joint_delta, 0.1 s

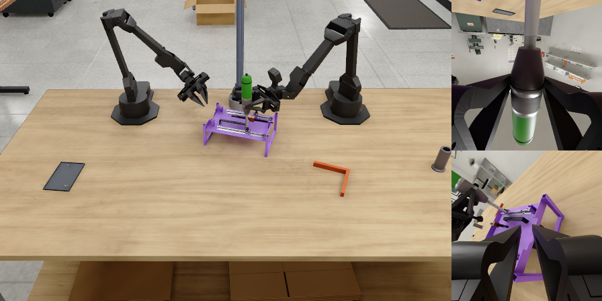R joints 94 -9 146 -95 51 -4, 197 -146 134, 74 53 -41, 18 -75 -64, 15. L joints 60 11 125 0 -50 -1, 322 11 208, 49 -87 7, 87 50 2, 36. Camera 1519 -42 956, -78 -1 -63, -1 100 -1

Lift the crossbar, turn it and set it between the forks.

R500500500500500500499 L500500500500500500490
